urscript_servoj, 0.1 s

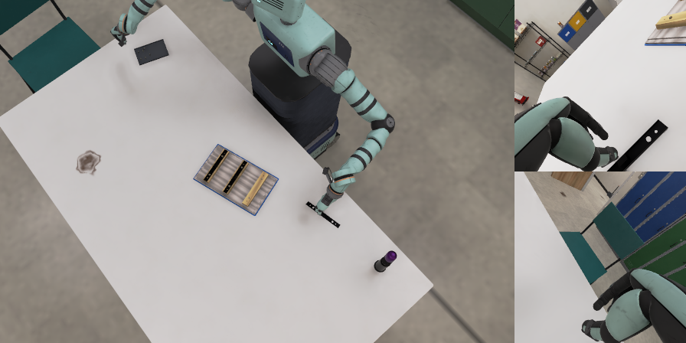R joints 81 81 -107 67 86 -59 110, 523 -631 82, 0 0 -100, 30 -95 0, 9, tips 13 24 104, 13 54 105, 5 37 62. L joints -16 54 30 105 78 -73 23, 365 563 69, 0 -1 -100, -98 -19 0, 6, tips 13 -26 105, 13 -52 105, 5 -37 63. Torso joints 219. Base. Camera 829 845 1909, -19 -29 -94, -77 64 -5
servoj([1.4055, 1.4161, -1.8593, 1.1742, 1.5012, -1.0239, 1.9260]) # right
rq_move(228) # right
set_thumb([0.013, 0.024, 0.104]) # right
set_index([0.013, 0.054, 0.105]) # right
set_middle([0.005, 0.037, 0.062]) # right
servoj([-0.2744, 0.9408, 0.5158, 1.8322, 1.3647, -1.2701, 0.4050]) # left
rq_move(237) # left
set_thumb([0.013, -0.026, 0.105]) # left
set_index([0.013, -0.052, 0.105]) # left
set_middle([0.005, -0.037, 0.063]) # left
set_torso([0.219])
set_base([0.000, 0.000, 0.0000])

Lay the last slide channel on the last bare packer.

servoj([1.4028, 1.4124, -1.8598, 1.1705, 1.5011, -1.0220, 1.9258]) # right
set_index([0.012, 0.054, 0.105]) # right
servoj([-0.2454, 0.8893, 0.4895, 1.7463, 1.3333, -1.2165, 0.2992]) # left
set_index([0.013, -0.053, 0.105]) # left
set_middle([0.005, -0.036, 0.063]) # left
set_torso([0.220])
